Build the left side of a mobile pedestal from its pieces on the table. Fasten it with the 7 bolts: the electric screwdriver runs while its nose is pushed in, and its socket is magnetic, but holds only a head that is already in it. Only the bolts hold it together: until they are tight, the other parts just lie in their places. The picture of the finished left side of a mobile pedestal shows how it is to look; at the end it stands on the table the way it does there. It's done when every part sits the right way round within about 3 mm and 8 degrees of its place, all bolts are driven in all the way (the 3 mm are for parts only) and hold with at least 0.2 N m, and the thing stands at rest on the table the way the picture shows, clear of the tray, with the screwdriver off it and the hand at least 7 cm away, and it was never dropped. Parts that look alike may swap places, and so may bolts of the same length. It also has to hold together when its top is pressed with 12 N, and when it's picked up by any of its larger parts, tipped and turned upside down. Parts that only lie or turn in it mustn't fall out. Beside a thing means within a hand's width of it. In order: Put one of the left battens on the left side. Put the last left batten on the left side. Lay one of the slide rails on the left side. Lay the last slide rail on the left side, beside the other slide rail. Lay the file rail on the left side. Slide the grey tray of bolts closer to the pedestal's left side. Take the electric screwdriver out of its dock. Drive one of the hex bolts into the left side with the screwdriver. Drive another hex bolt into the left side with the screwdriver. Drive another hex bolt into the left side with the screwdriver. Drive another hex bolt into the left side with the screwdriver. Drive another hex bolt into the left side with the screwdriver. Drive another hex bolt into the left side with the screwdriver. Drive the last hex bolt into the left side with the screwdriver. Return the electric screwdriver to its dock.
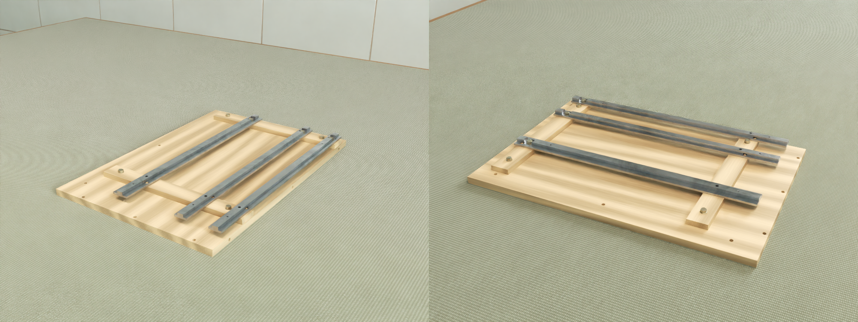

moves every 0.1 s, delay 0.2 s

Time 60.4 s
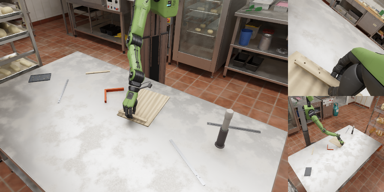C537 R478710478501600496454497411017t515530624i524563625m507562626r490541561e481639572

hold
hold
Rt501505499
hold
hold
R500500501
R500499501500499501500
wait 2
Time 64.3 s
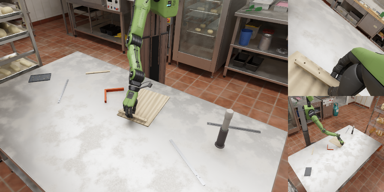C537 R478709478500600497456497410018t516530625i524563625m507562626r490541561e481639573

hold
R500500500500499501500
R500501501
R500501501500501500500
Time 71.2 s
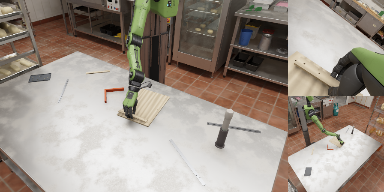C537 R479710479502600495454496411017t515530624i524563625m507562626r490541561e481639573

hold
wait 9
Rt502504500
Rt501501500i500499500m500499500
Rt500499500i500501500m500501500
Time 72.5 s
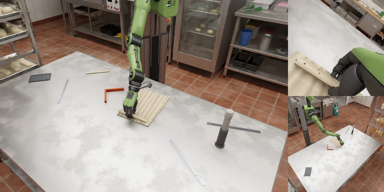C537 R479710479501600495455496411017t515531624i524563625m507563626r490541561e481639573

Rt500497500i500502500m500502500
Rt500496500i500503500m500503500
R498503501t500494500i500504500m500504500
R498503501t500492501i500505500m500507500r500499502
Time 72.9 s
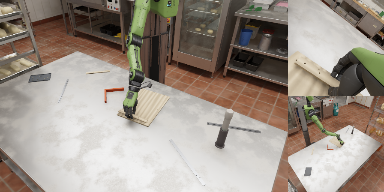C537 R479710478501600495455496411020t515530624i524565626m507564626r490541561e481639573

Rt500491501i500503500m500507500r500499504
Rt500490501m500506499r500499504
Rt500490501m500501499r500500503
Rt500490501m500498500
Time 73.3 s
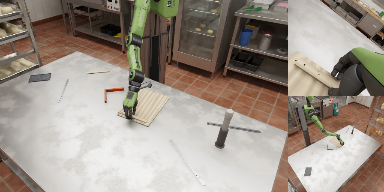C537 R479710478501600495455496411028t515528624i524570626m507571626r490540563e481639573

Rt500491501
Rt500491501
hold
hold
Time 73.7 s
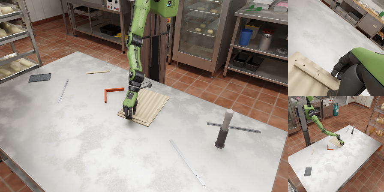C537 R478710478501600495455496411032t515523624i524570626m507570625r490540565e481639573

hold
hold
hold
Rt500494502
hold
hold
Rt500494501
hold
hold
hold
Rt500494500
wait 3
Rt500495501
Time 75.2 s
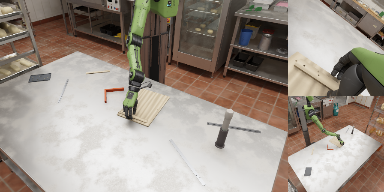C537 R479710478502600495455496411032t515523624i524570626m507570625r490540565e481639573

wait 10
R498501502
R498496502500501501500
R498487501499501501500
R499478500499501502500t500501500
R500476501499501502500t500504499
R500479501499501502500t500505499
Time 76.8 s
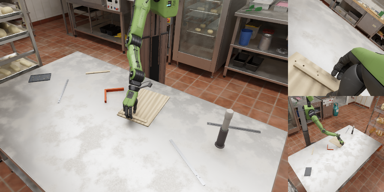C537 R478706478500600495454495411037t515518625i524570626m507570625r490540566e478640575

R500486501
R500493500
hold
hold
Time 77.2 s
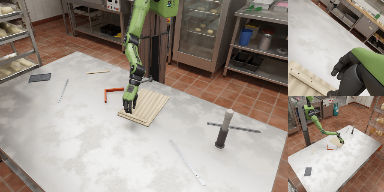C537 R478699479498600494454494412032t515523624i524570626m507570625r490540566e475640576

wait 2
Rt500499501i499503501m500498499
Rt500490502i498513502m499487491
Rt500477501i496523501m498478475
Rt501472499i496529498m499477458
Rt500475497i495521497m499488465
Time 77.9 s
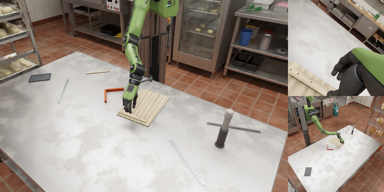C537 R478699479498600494454494412037t515517626i523579627m506561620r490540566e475640576

Rt500485497i495513496m501496476
Ri496504498m501498492
Rm501500495
hold
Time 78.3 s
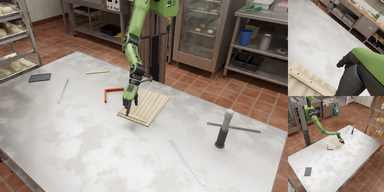C537 R478699479498600494454494412069t515489623i517603625m506544577r490540566e475640576

hold
R500496500
R500489500e500491500
R500482500e500481500
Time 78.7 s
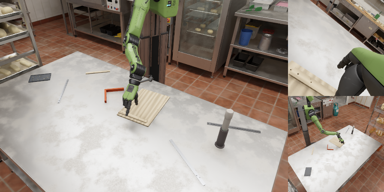C537 R478698479498600494453493412070t515488623i516601625m506544574r490540566e475640576

R500475501e501473500
R500471501e500470500
R500468500e500466500
R499468500e501463500
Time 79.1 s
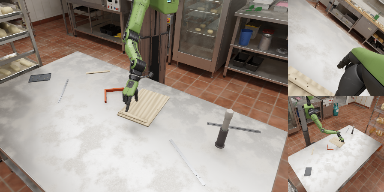C537 R478688479498600494453493412070t515488623i516601625m506544574r490540566e475631576

R500469500e502462500
R500473501e503463501
R500479501e503466501
R500486501e503473501
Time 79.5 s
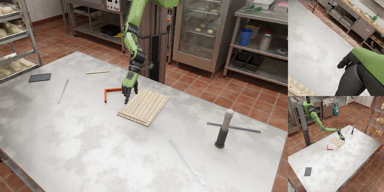C537 R478676478497600494453493412070t515488623i516601625m506544574r490540566e475621576

Re503482501
R500499501
hold
hold
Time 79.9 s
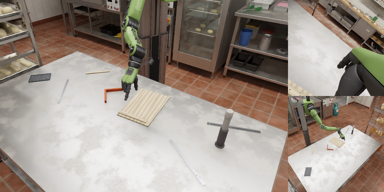C537 R478672479498600494454494412070t515488623i516601625m506544574r490540566e476613576

hold
hold
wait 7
R499501501t500506501i499494500
R498503504500499501500t500511501i499489500
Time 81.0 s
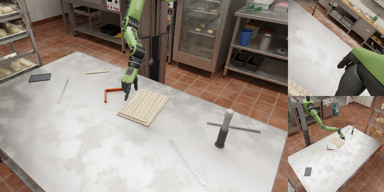C537 R478672479498600494454494412070t515488623i516601625m506544574r490540566e475614576

R495506509t500514501
R493509515499498502500t500512497i500495498
R490513521499497502500t500511491i500492488
R486518528499496503500t501513483i501489482
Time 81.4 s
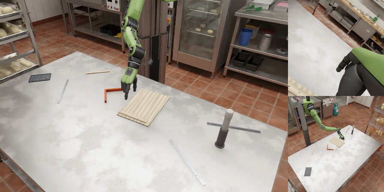C537 R476675482497600493455492411049t515503624i515590625m506544574r490540566e473615579

R483522534500496503500i502490485
R481523538500495503500t501511491i502491493
R480522539500494502500t500511497i501490499
R479521540500494502500t501510499i501494499
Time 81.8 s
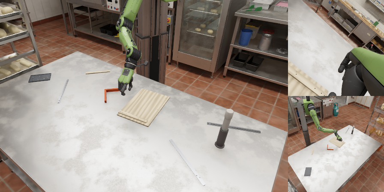C537 R469683495493599492461490408028t516517608i516576608m506544574r490540566e462618591

R478519540500494501500t501508499i501494499
R478519541501493501500t500497499
R477518542502493501500t500502498i501492497m500500497r500500498
R477518543502493500500t500510496i502486494r500500497
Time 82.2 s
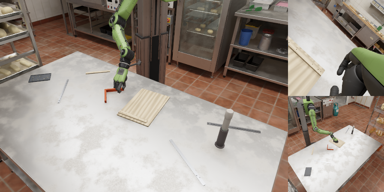C537 R460691512491599492470489405014t517526606i518567607m506544574r490540566e450616605

R477517542502493499500t501515495i502485493m500500497
R477517542503492499500t501511497i501492497m500500497r500500497
R477515541504492499500t500494503i498511505m500500502r500500503
R476514542504492499500m500499503
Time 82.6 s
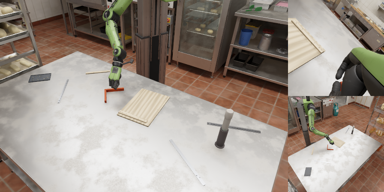C537 R450698530493600494481493402000t518538602i520552601m506544570r490540562e440610615

R476512542504492498500
R476511543504492498500m500500502
R476509543505492498500t500499501i500501501
R476507543505493497500
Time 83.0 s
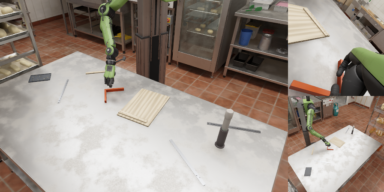C537 R440703547495600499492499400010t517529606i518566607m506543573r490540566e432603622

R476505543505493497500
R475504543505493497500
R475502543505493497500
R476499543505493497500
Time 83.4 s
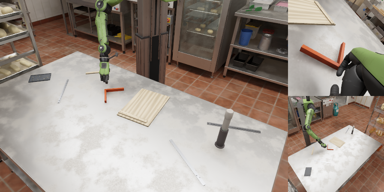C537 R430706565499600506503506400011t517528607i518566608m506543574r490540566e428596627

R477498544505493497500
R478498544505494497500
R478498545505495497500
R478496545504495498500
